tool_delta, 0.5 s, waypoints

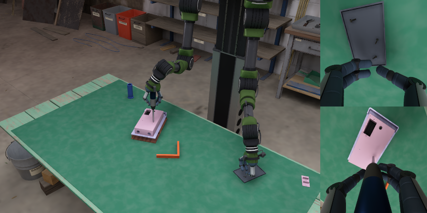R -54 1003 1567, -1 100 0, 95 1 30, 26, tips 0 -24 144, 12 18 146, -12 19 146. L 434 1187 1169, -9 99 9, 25 11 -96, 9, tips 0 14 129, 12 -12 131, -12 -13 131. Base. Camera 1231, -1 55 84, 100 1 0

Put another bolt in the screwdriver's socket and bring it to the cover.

R500500505500500500485t500520493i500481492m500484494 L500500500500500500499t500500500i500500500m500501500 B500500500
